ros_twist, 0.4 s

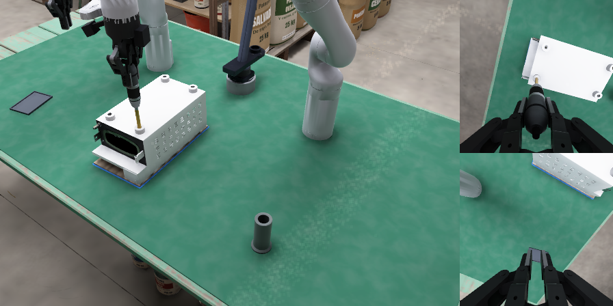R 399 -331 300, 0 0 -100, 87 50 0, 14. L 499 36 302, 0 -1 -100, -94 -34 0, 29. Camera 1078 749 826, -61 -45 -65, -60 80 1

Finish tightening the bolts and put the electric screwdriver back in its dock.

right_twist: {linear: {x: 0.000, y: 0.000, z: 0.000}, angular: {x: 0.00, y: 0.00, z: 0.00}}
right_gripper: {position: 0.015}
left_twist: {linear: {x: 0.000, y: 0.000, z: 0.000}, angular: {x: 0.00, y: 0.00, z: 0.00}}
left_gripper: {position: 0.000}
